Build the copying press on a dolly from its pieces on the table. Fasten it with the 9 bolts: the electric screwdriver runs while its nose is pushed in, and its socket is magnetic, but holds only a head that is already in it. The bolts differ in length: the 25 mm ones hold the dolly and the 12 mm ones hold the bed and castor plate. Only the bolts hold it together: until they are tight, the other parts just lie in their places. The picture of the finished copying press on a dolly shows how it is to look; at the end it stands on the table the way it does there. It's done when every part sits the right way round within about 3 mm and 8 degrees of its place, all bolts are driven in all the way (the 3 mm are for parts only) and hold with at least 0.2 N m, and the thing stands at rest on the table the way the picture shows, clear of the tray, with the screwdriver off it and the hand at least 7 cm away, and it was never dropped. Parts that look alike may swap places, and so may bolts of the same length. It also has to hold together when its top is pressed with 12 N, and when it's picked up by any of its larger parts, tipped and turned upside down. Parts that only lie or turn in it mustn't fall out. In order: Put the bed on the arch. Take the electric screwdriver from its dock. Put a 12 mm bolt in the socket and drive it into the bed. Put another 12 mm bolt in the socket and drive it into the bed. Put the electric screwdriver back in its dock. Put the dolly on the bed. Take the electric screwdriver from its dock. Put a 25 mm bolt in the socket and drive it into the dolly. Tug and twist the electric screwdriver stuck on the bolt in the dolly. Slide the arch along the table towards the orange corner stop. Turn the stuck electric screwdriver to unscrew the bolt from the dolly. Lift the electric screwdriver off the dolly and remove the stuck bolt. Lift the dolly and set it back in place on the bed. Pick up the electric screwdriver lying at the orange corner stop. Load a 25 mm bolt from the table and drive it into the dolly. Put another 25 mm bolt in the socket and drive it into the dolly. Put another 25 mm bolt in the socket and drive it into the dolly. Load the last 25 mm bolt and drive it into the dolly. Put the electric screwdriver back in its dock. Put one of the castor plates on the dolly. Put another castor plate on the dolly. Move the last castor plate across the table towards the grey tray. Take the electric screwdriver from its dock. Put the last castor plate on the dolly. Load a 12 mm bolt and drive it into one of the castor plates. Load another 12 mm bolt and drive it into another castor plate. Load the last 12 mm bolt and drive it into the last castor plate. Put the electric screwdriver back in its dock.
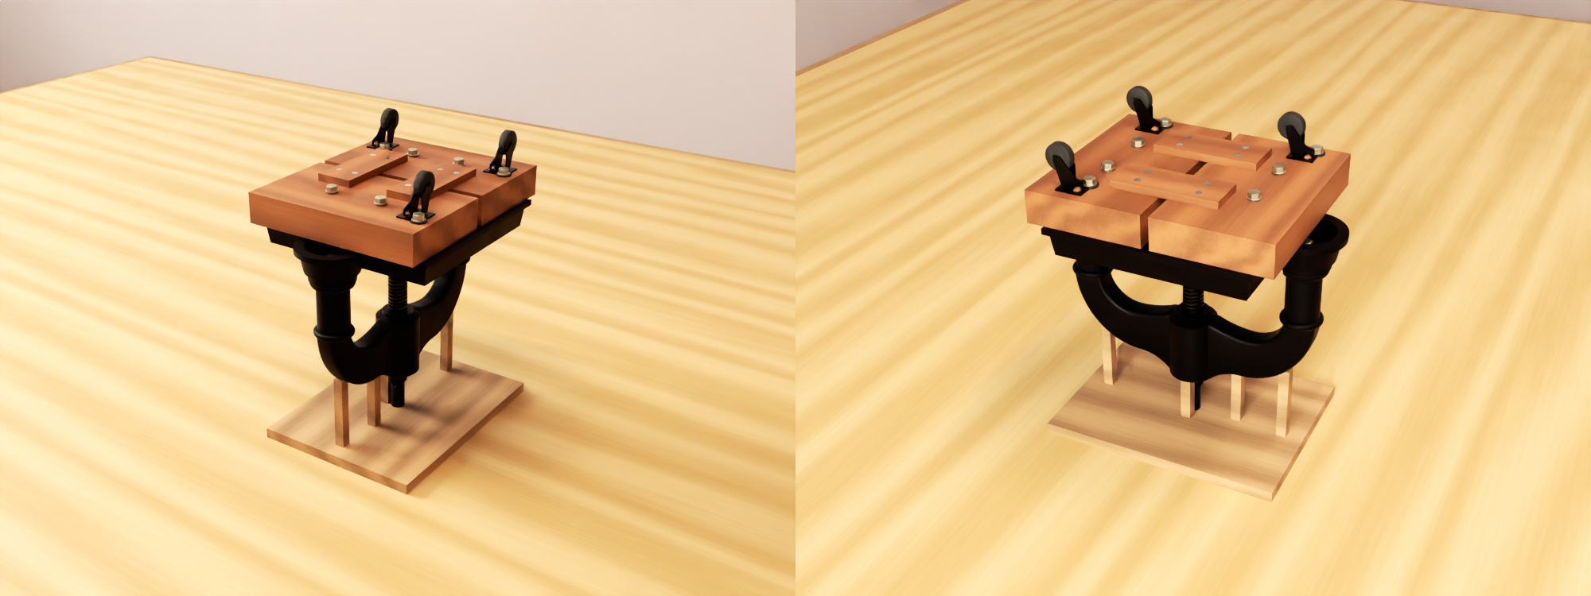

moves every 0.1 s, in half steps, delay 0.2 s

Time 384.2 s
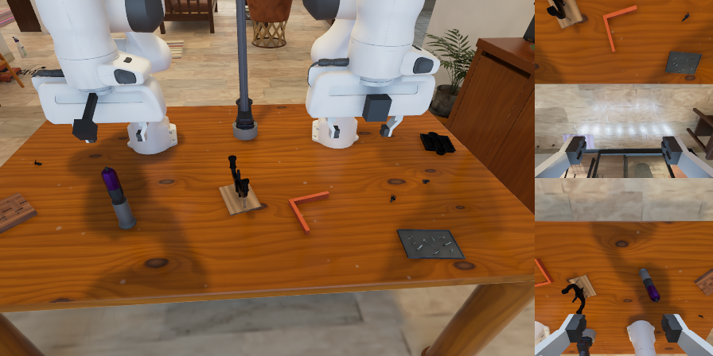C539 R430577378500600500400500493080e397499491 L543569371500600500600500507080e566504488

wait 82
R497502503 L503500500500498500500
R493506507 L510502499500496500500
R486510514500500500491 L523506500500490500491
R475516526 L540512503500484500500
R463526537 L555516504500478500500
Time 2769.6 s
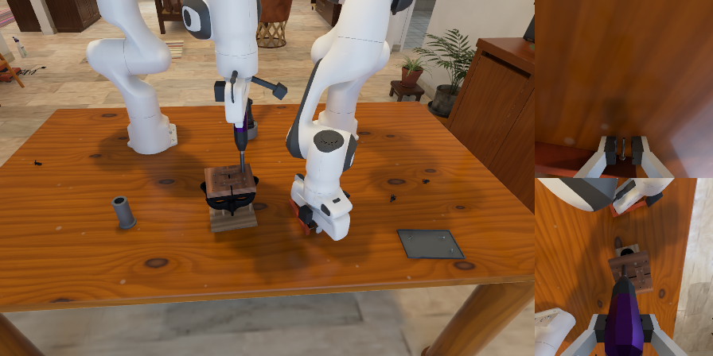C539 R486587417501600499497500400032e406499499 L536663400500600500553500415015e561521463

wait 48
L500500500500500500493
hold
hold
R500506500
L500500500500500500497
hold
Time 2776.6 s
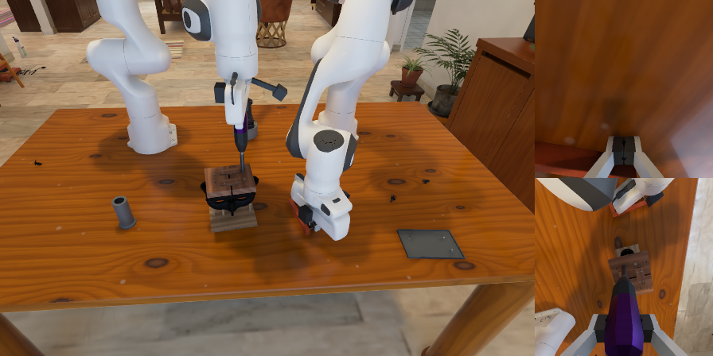C539 R486588417501600500497500400032e406499499 L536662400500600500553500415001e561521463

hold
R499508499
hold
hold
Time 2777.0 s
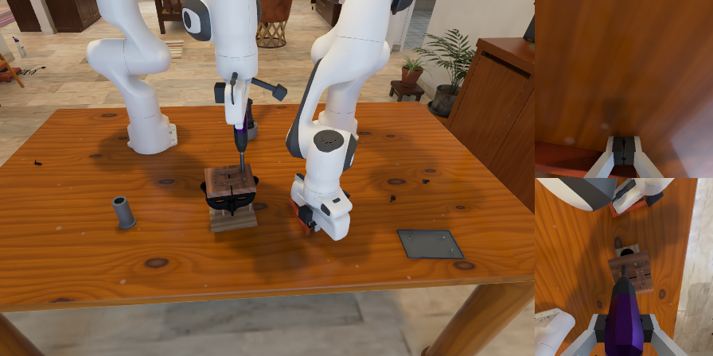C539 R486588417501600500497500400032e406499499 L536662400500600500553500415001e561521463

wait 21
R499504501
R499500501 L500498500
R499496501 L501494499
R499490499 L506492497
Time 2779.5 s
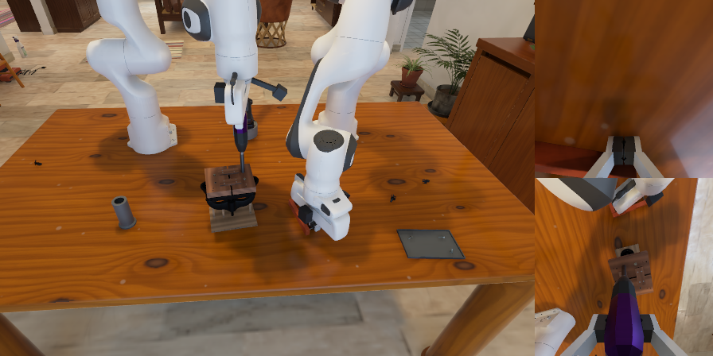C539 R486588417501600500497500400032e406499499 L536662400500600500553500415001e561521463

R499488499 L511490497
R500484497 L516486498
R501486499 L521486496
L528488494
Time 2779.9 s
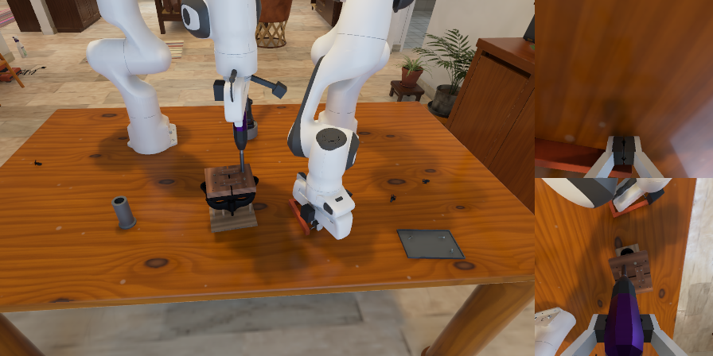C539 R485586417501600500497500400032e406499500 L538661400500600500553500415001e562520464

L538490496
L542486497
L545490500
L544498501
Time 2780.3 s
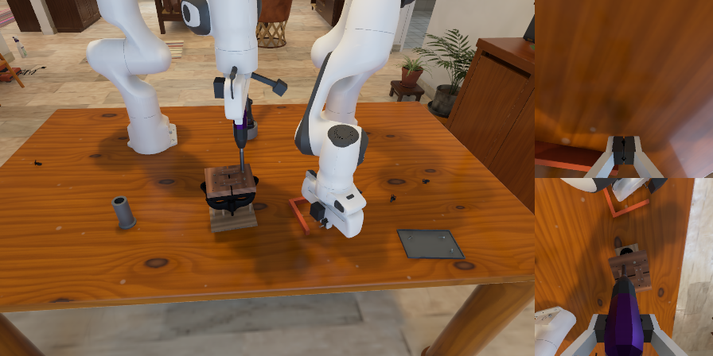C539 R486585417501600499497499400032e406499500 L546657399500600500553500415001e567517466

L537506505
L527510504
L514510503
L507508501
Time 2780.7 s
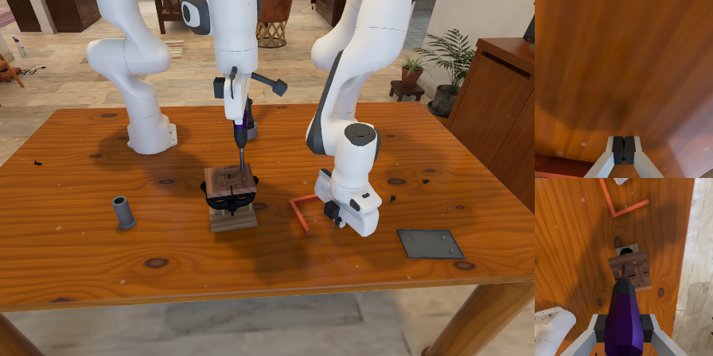C539 R486585417501600499497499400032e406499500 L553658400499600500553500415001e570517467

L501506501
L499506501
L499508499
L499510499
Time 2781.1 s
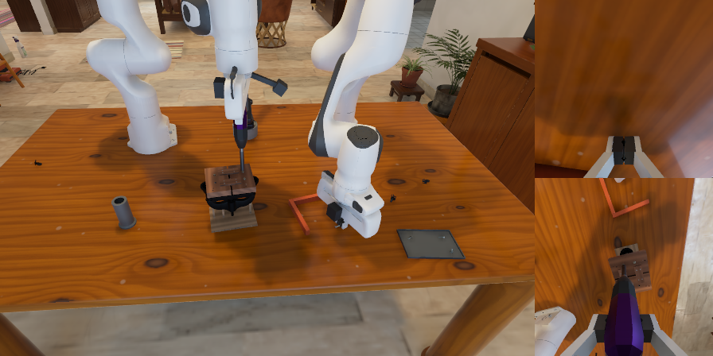C539 R486585417501600499497499400032e406499500 L554659400500600500553500415001e570518466

L500510500
L500508500
L500506500
L499504501
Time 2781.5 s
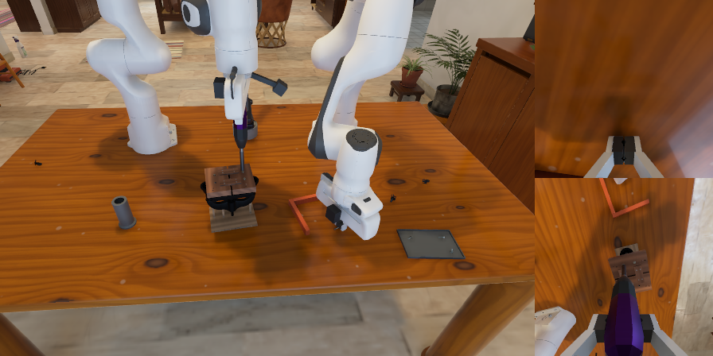C539 R486585417501600499497499400032e406499500 L554662400500600500553500415001e570519464

L500502500
L501502501500500500514
L501502501500500500509
hold
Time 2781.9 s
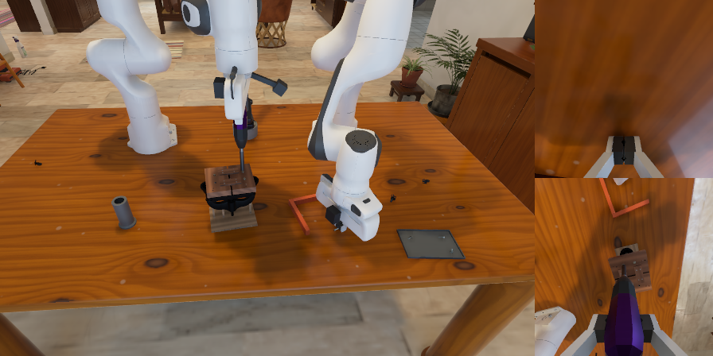C539 R486585417501600499497499400032e406499500 L554662400500600500553500415001e570520464

hold
hold
L500496500
L500490500
L500482500
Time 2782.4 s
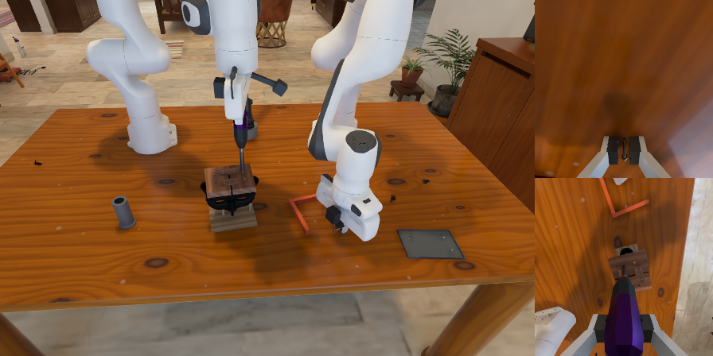C539 R486585417501600499497499400032e406499500 L554662400500600500553500415010e570520463

L497476500
L499476499
L499480499
L500490500
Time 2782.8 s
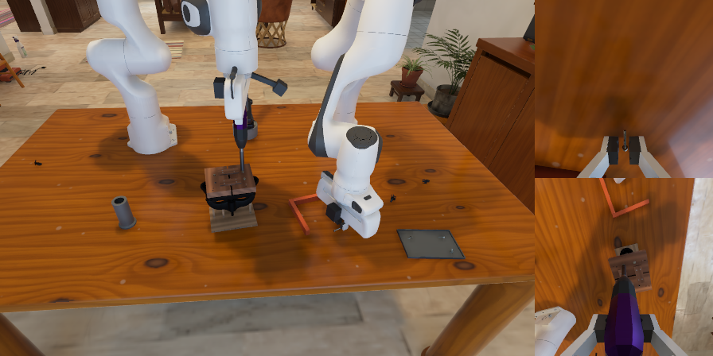C539 R486585417501600499497499400032e406499500 L554658400500600500553500415010e570517467

hold
hold
hold
hold
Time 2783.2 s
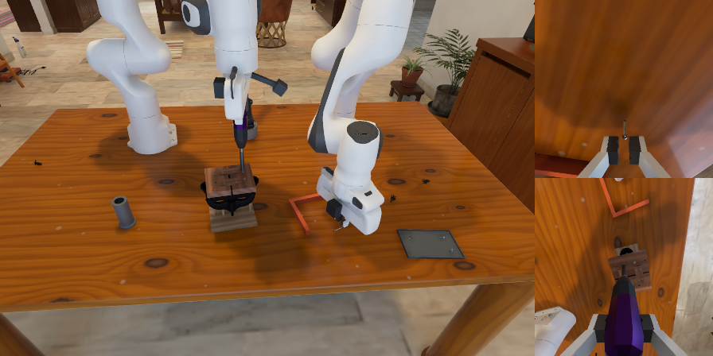C539 R486585417501600499497499400032e406499500 L554656400500600500553500415010e570516468

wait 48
L499498499
L496498499500502497500
L490496496503504494509
L484494493503508491500
L479490490506512489500
L472488492507514484500
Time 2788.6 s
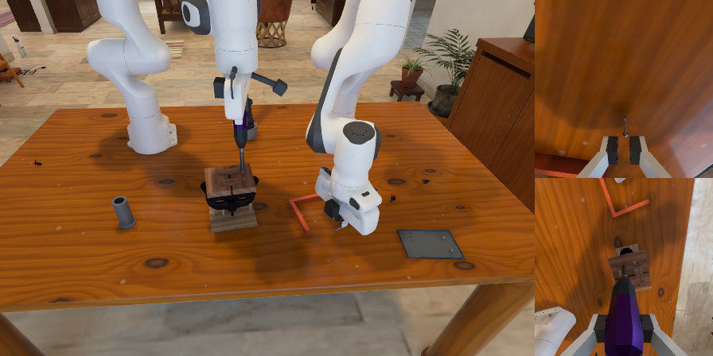C539 R486585417501600499497499400032e406499500 L552656399502600501551500414018e569516468

L467486487507514484500
L466486486507516484500
L472488486507514484500
L473490490507512487500
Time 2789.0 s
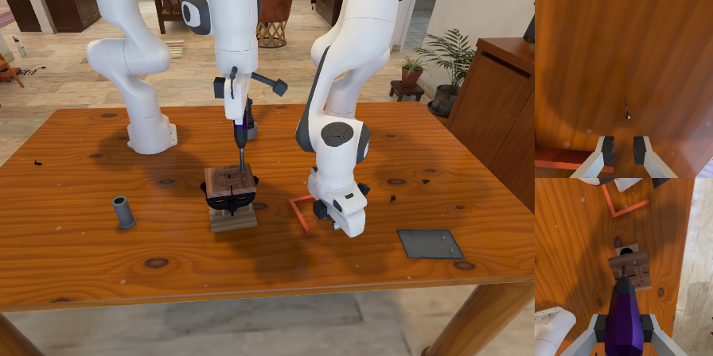C539 R486585417500600499497499400032e406499500 L546653397513599505542499409019e564516468

L482492493506508491500
L489494494503506494500
L494498497
hold
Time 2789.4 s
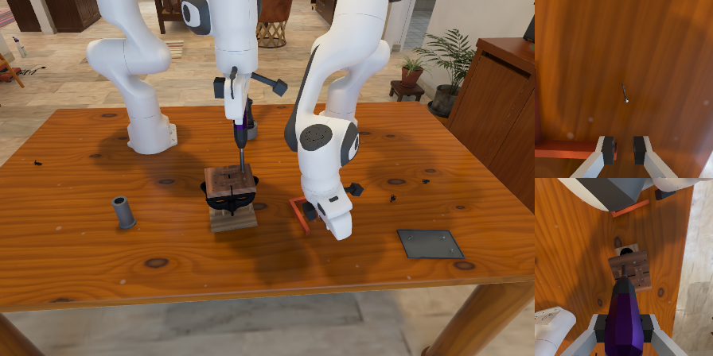C539 R486585417501600499497499400032e406499500 L542651395522597508535500406019e560517467

L500500500
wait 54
R500492500 L503500503
R504484499 L507500504497496503491
R513472496 L517502506496492507500
R523462494 L524502507494488511500
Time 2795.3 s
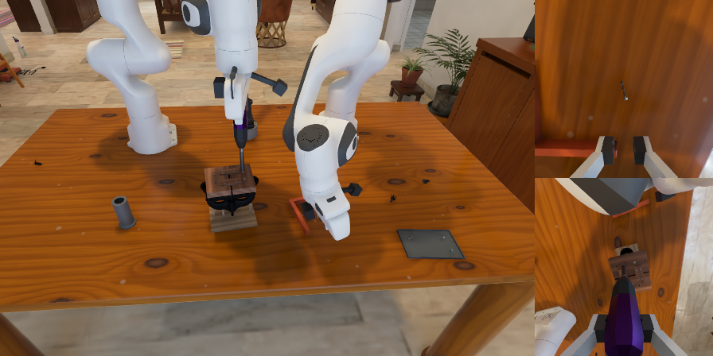C539 R486584416501600499497499400032e406499500 L542651395522597508534500406019e560517468

R537450488 L531504511493484516500
R551444483 L533506513490482518500
R564446478 L533516513492482517500
R573450477 L527522510493486516500
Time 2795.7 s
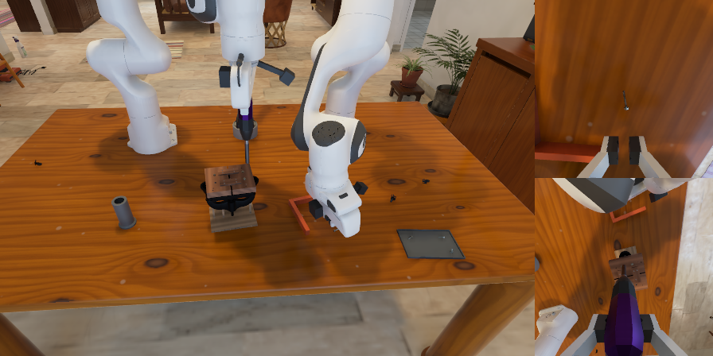C539 R490577415501600499497499400032e406499498 L546651396514599505542499409010e563516469

R580462475 L521524507496488513503
R580472475 L513520504497492509500
R572490478 L504516501499496504500
R564502481 L503512500499498501496
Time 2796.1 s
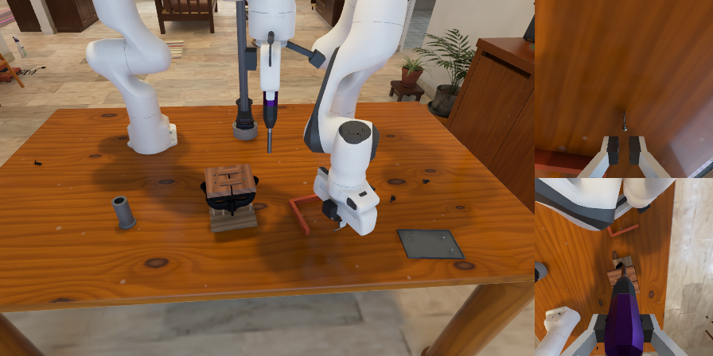C539 R506566410500600499496499400032e410503483 L552655399502600501552500415010e568516468

R548514486
R532518490 L500502500
R518516496
R508512497
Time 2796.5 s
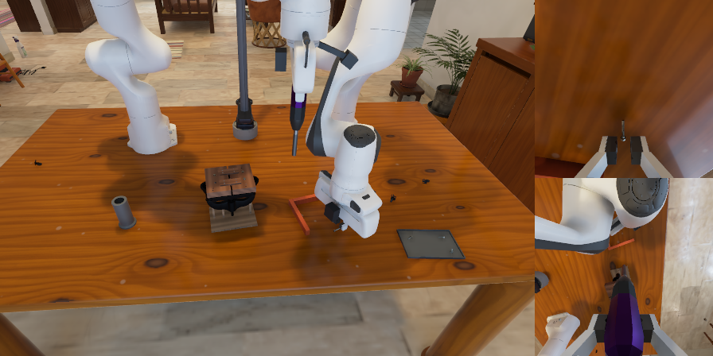C539 R520567406500600499496500400032e418512469 L553658399500600500554500416009e569517466

hold
hold
hold
hold
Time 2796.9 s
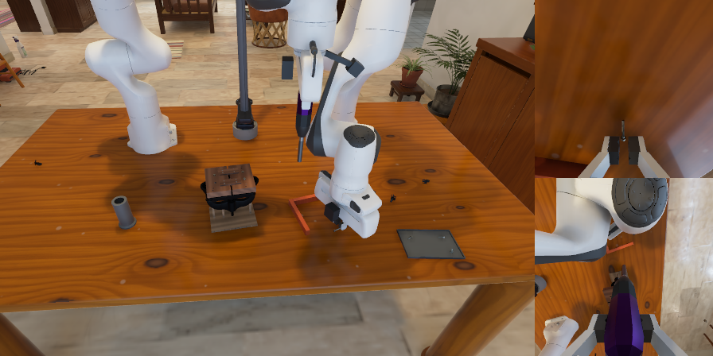C539 R522570405500600499497499400032e419513468 L553658399500600500554500416009e569517466

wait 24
L500502500
L500506500
L500510500
L500514500500502500500
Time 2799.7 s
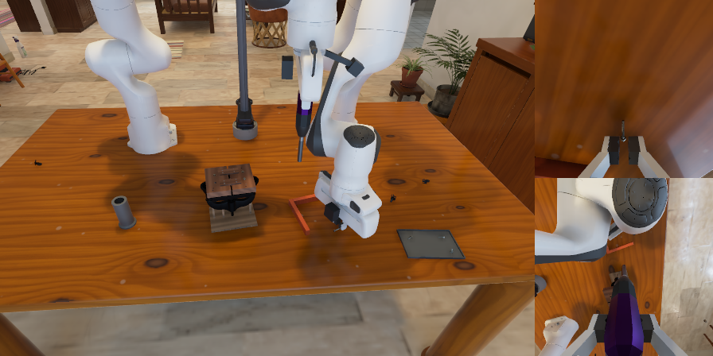C539 R522569405501600499497499400032e419512468 L553658399500600500554500416009e569517466

L500514500
L501510501
L500508500
L500506500
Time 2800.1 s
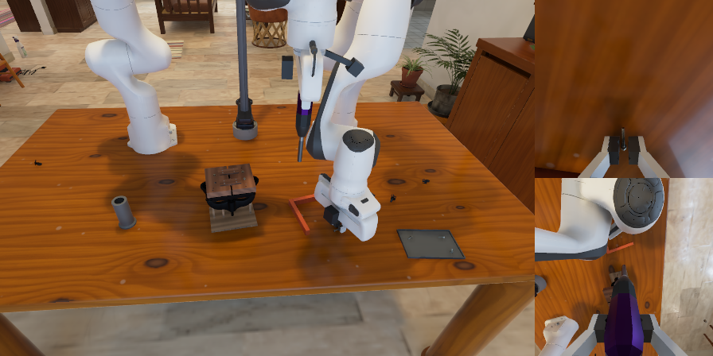C539 R522569405501600499497499400032e419512468 L553661399501600500553500415009e569519464

L500504500
L500502500
hold
hold
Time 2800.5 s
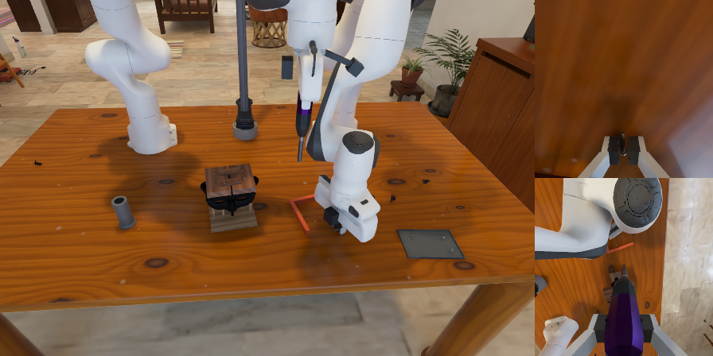C539 R522569405501600499497499400032e419512468 L553662399500600500553500415009e569520463

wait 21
L500500500500500500496
hold
hold
L500500500500500500497
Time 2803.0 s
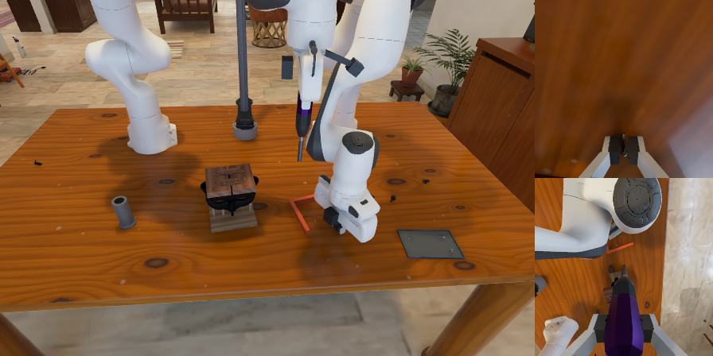C539 R522569405501600499497499400032e419512468 L553663399500600500553500415002e569520463

hold
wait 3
L500498500
L500494500
L501490501
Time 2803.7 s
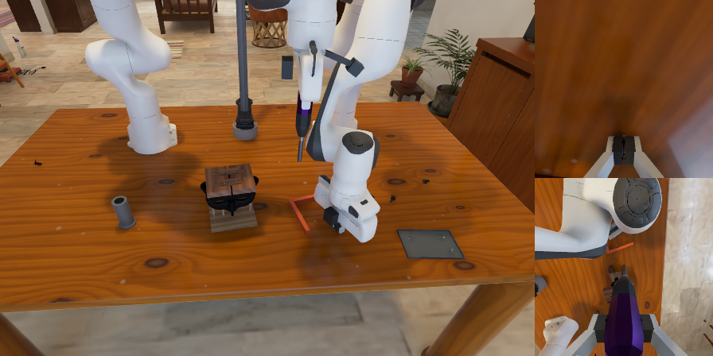C539 R522569405501600499497499400032e419512468 L553662399500600500553500415001e569520463

L501486501
L499478501
L497466500
L497466500
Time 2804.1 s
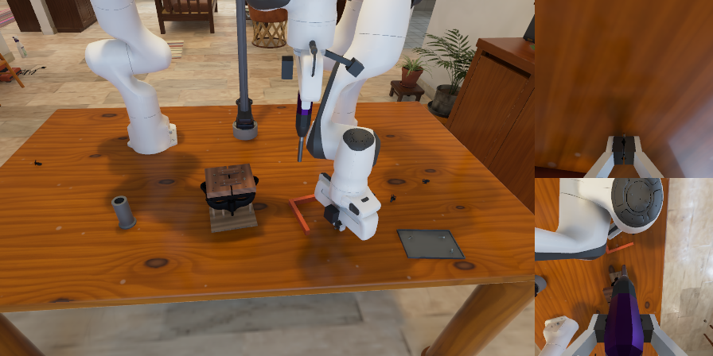C539 R522569405501600499497499400032e419512468 L553660399500600500553500415001e569519464

hold
L499504501
L499520501
L499526501
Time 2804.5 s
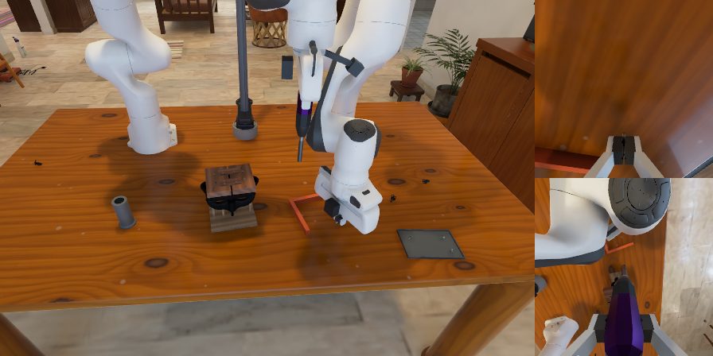C539 R522569405501600499497499400032e419512468 L552655399500600500553500415001e569515468

L499528501
L500524500
L501518501
L500508500
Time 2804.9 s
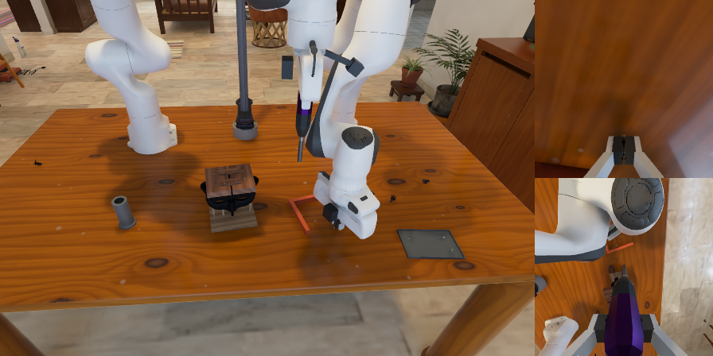C539 R522569405501600499497499400032e419512468 L552661399501600500553500415001e569519464

L500504500
hold
hold
L500500500500500500514
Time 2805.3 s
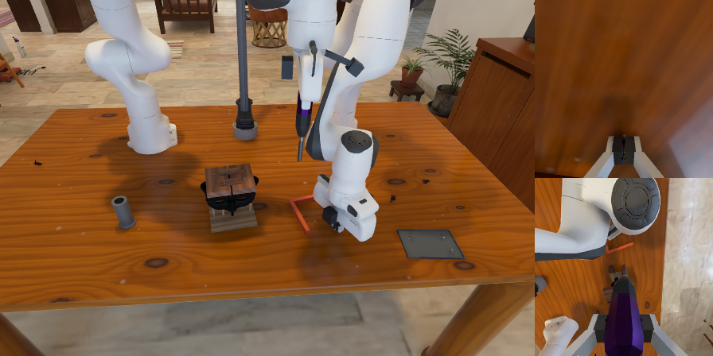C539 R522569405501600499497499400032e419512468 L552662400501600500553500415001e568520463

L500500500500500500507
hold
hold
hold
hold
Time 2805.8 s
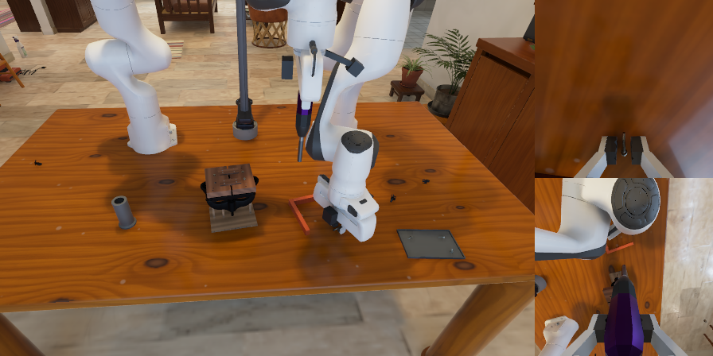C539 R522569405501600499497499400032e419512468 L552662400500600500553500415007e568520463

L500498500
L500494500
L500488500
L501482501
L501480501
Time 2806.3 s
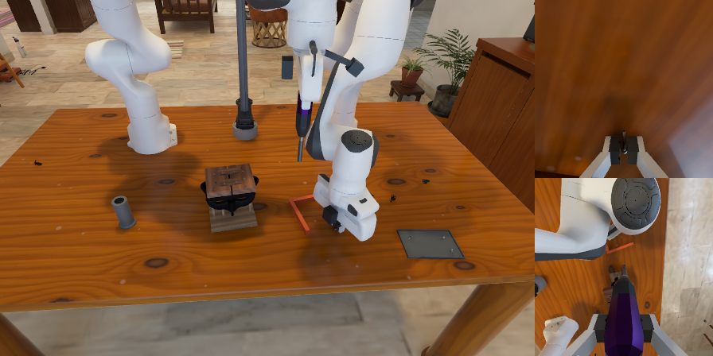C539 R522569405501600499497499400032e419512468 L552662400500600500553500415007e569520464

L501482499
L499490499
L500496500
hold
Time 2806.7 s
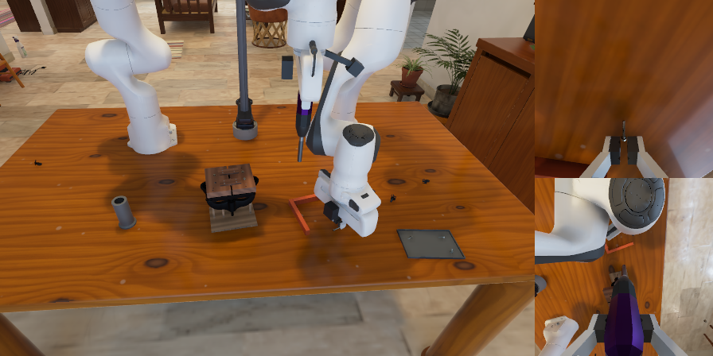C539 R522569405501600499497499400032e419512468 L552658399500600500553500415007e569517466

hold
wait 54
R494498500 L500500500500498500500
R486498500 L500500500500494500505
R470498499 L499500499500488500500
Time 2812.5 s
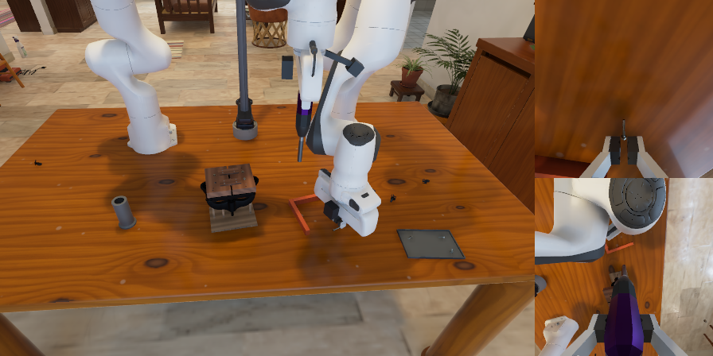C539 R521569405501600499497499400032e419512468 L552657400500600500553500415007e569517467

R456502499 L499498499500482500500
R436500496 L500498500500476500500
R422502499 L503498500500470500497
R411502496 L500498500500466500500
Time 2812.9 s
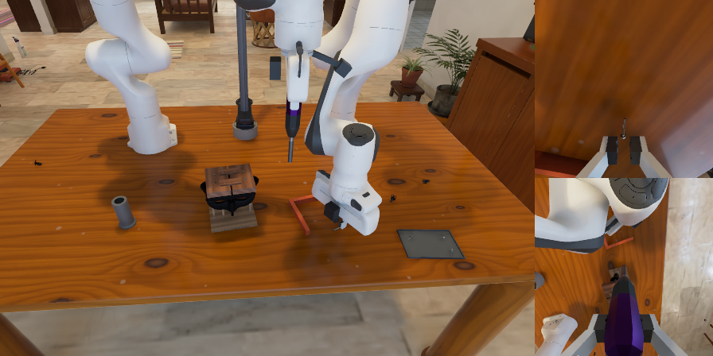C539 R512570405501600499497499400032e413508474 L552657399500600500564500423012e568517467

R407506498 L500498500500464500507
R405504496 L500500500500464500500
R407502498 L500500500500464500500
R405500496 L499498501500466500500
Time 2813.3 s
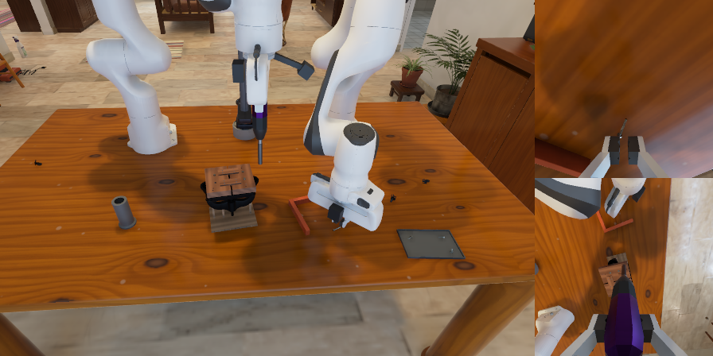C539 R492571404501600499497499400032e407501488 L552657399500600500582500443009e566516467

R404502498 L500498500500466500500
R402502499 L500498500500464500500
R405504499 L500498500500464500500
R405502496 L500498500500464500500
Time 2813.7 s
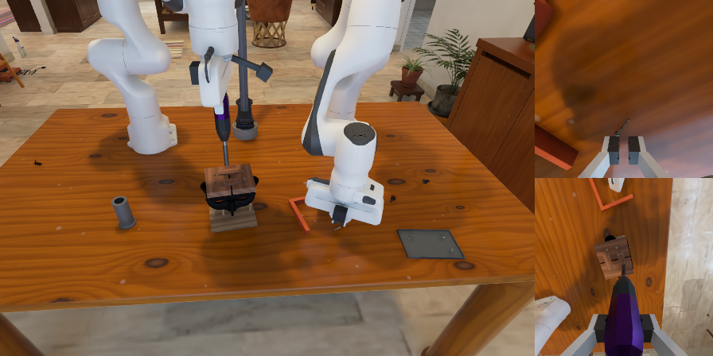C539 R474572404501600499497500400032e404499499 L552657399500600500593500464009e565516468

R405502496e497500545 L499500501500466500500
R407502498 L500500500500466500500
R405504499 L500500500500464500500
R405506499 L500498500500464500500
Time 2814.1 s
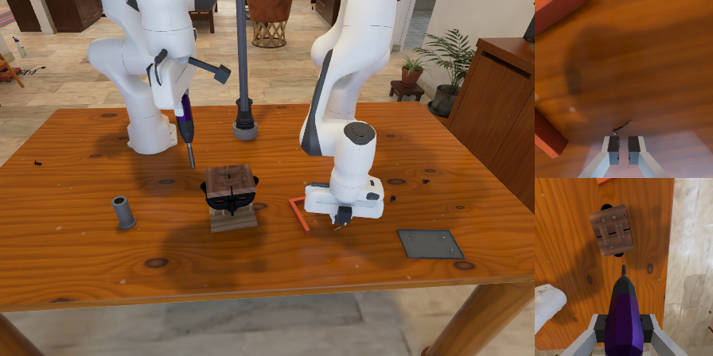C539 R454573404501600499497499400032e403498510 L552657400500600500600500491009e563516468

R407506501 L501498501500466500500
R407504501 L500498500500466500500
R405502499 L500498500501464499500
R407502498 L500498500501464499500
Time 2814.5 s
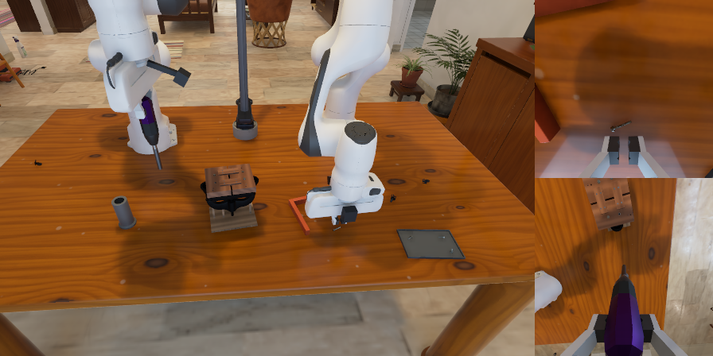C539 R431575404501600499497499400032e401499518 L552656400499600500598501522009e560516469

R411500496e501502510 L500498500500466500500
R422498496 L501500501500466500500
R438498498 L500498500500464500500
R458502500 L499498501500464500500
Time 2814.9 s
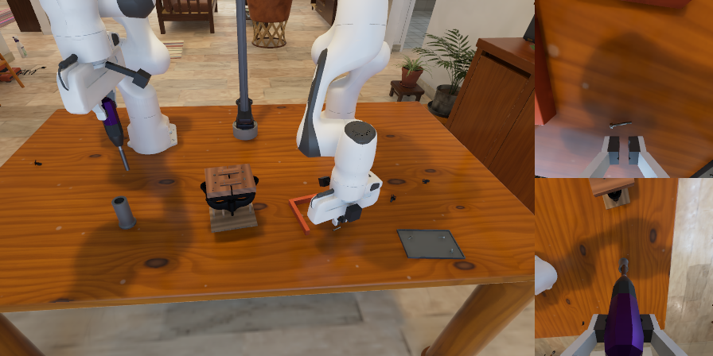C539 R414575403501600500497500400032e400499520 L553656400500600500590500544009e558516469

R473502502 L500498500500464500500
R486500500 L500500500500466500500
L501500499500466500500
L500500500500464500500
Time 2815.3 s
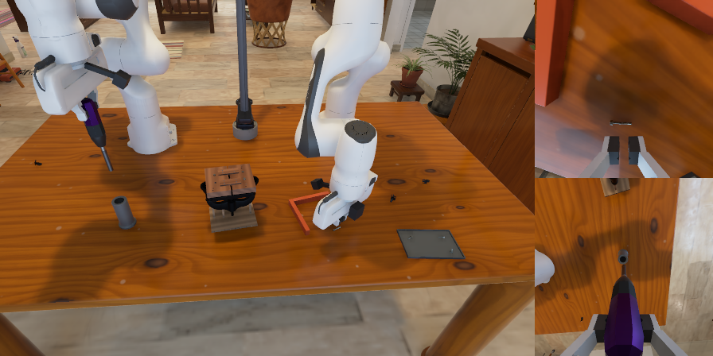C539 R405576403501600500497500400032e400499521 L552656400500600500574500567009e556516470

L500498500501464499500
L500498500501466499500
L500498500500466500500
L500500500500464500500
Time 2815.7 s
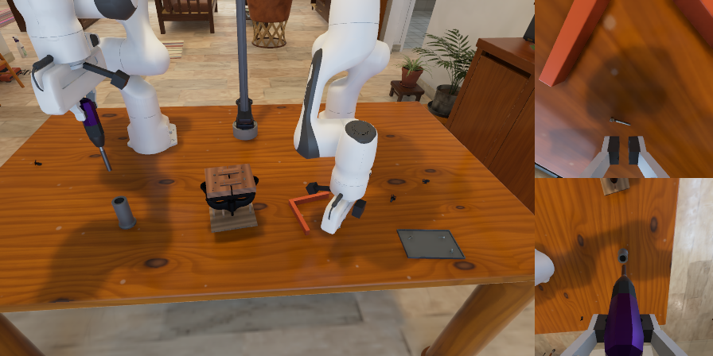C539 R405576403501600500497500400032e400499521 L552655399500600501550500586009e554516471

L499498501500464500500
L499498501500464500500
L500498500500466500500
L499500499500466500500
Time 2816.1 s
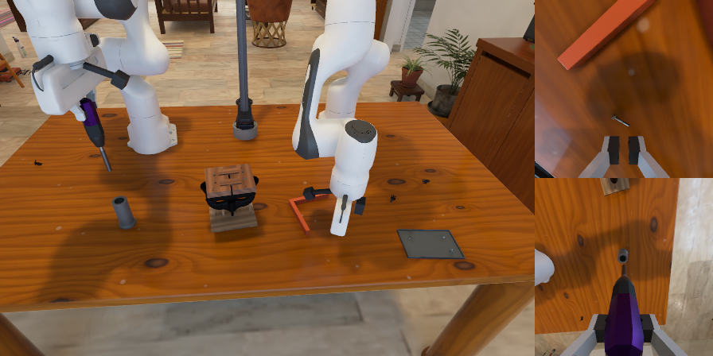C539 R405576403501600500497500400032e400499521 L553655400499600500524500597009e552516471

L500500500499464499500
L499500501500464500500
L500498500500466500500
L501498499500466500500
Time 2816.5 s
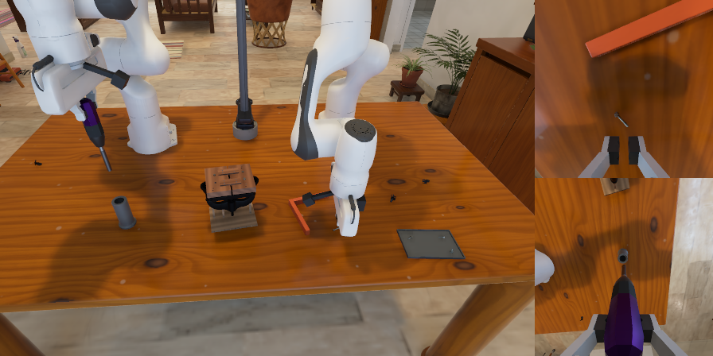C539 R405576403501600500497500400032e400499521 L552655400500600500501500600009e550516472

L500498500501464499500
L500498500501464499500
L499498501500466500500
L501504501500468500500
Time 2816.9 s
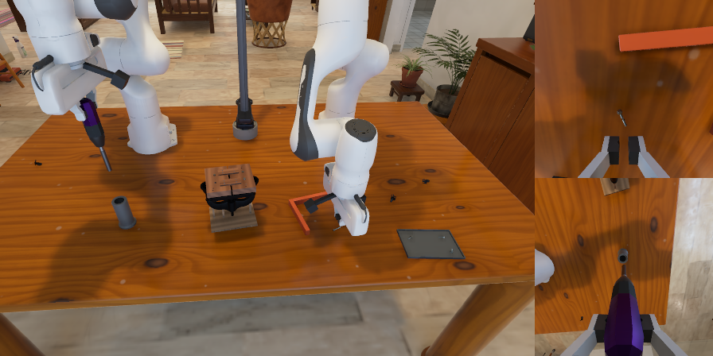C539 R405576403501600500497500400032e400499521 L552655400500600500473500596009e548516472

L501510501500472500500
L500512500500478500500
L500512500500484500500
L499512499500492500500
